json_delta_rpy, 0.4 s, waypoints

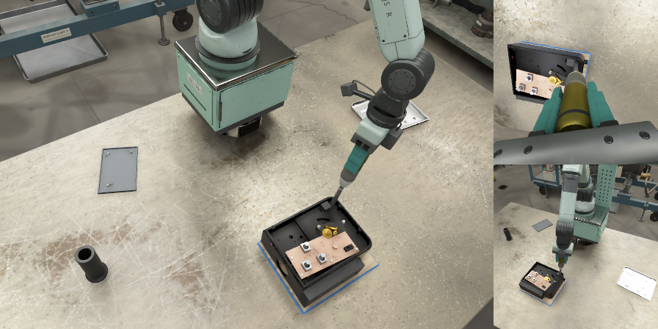R 431 19 223, 2 -13 -99, -26 96 -13, 34. Camera 662 -488 829, -46 40 -80, 57 82 8

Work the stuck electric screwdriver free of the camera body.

{"arm": {"position": {"x": -8.4, "y": -3.0, "z": 0.4}, "rotation": {"roll": 1.8, "pitch": -2.7, "yaw": 0.0}, "grip": 0.00}}
